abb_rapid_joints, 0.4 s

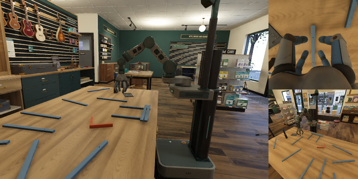R joints -24 31 35 97 0 47 -39, 623 13 106, 0 -1 -100, 86 51 0, 56, tips 0 -37 157, 37 0 158, 0 37 157, -38 0 158. Torso joints 590. Base. Camera 474 1295 398, 2 -98 -21, -100 -3 4
MoveAbsJ [-24.0,31.4,35.4,97.2,0.3,47.4,-38.7], vmax, fine, tool0;
g_MoveTo 55.6;
Set_thumb [0.0,-37.2,157.5];
Set_index [37.0,0.0,157.6];
Set_middle [0.0,37.3,157.3];
Set_ring [-37.9,0.0,157.8];
Set_torso [590.1];
Set_base [0.0,0.0,0.0];

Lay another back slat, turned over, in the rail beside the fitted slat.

MoveAbsJ [-20.7,27.8,45.4,87.4,0.3,47.2,-38.2], vmax, fine, tool0;
g_MoveTo 56.0;
Set_thumb [0.0,-37.4,157.6];
Set_index [37.3,0.0,157.7];
Set_middle [0.0,37.2,157.3];
Set_ring [-38.0,0.0,157.8];
